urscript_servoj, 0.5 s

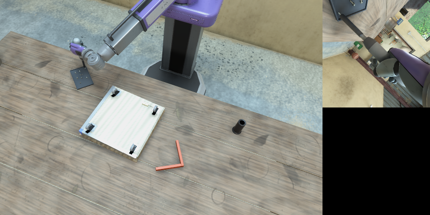R joints 25 69 166 -82 -90 14, 464 -440 160, -90 -43 -3, 43 -89 -18, 0, tips 35 65 102, 19 32 74, 6 29 74, -8 26 69, -20 27 70. Torso joints 690. Base. Camera 1275 283 1107, -51 -14 -85, -35 94 5
servoj([0.4405, 1.2090, 0.166, -1.4320, -1.5658, 0.2413])
rq_move(255)
set_thumb([0.035, 0.065, 0.102])
set_index([0.019, 0.032, 0.074])
set_middle([0.006, 0.029, 0.074])
set_ring([-0.008, 0.026, 0.069])
set_little([-0.020, 0.027, 0.070])
set_torso([0.690])
set_base([0.000, 0.000, 0.0000])

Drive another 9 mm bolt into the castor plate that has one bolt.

servoj([0.4405, 1.2111, 0.165, -1.4245, -1.5622, 0.2461])
rq_move(254)
set_thumb([0.034, 0.068, 0.101])
set_index([0.019, 0.032, 0.073])
set_middle([0.005, 0.029, 0.074])
set_ring([-0.008, 0.029, 0.053])
set_little([-0.017, 0.027, 0.050])
